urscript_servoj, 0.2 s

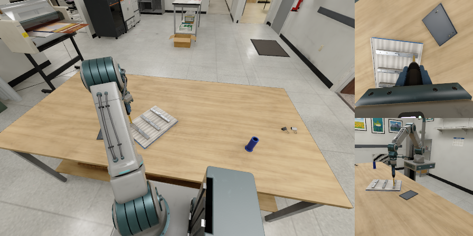R joints 60 45 -1 81 1 54 50, 363 -517 168, 1 1 -100, 94 -34 0, 29. Torso joints 532. Base. Head -80 47. Camera -62 71 784, 12 -67 -73, -98 -17 0
servoj([1.0389, 0.7783, -0.0111, 1.4193, 0.0182, 0.9415, 0.8644])
rq_move(187)
set_torso([0.532])
set_base([0.000, 0.000, 0.0000])
set_head([-1.3954, 0.8162])

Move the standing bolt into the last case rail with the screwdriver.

servoj([1.0380, 0.7805, -0.0120, 1.4189, 0.0177, 0.9400, 0.8647])
rq_move(210)
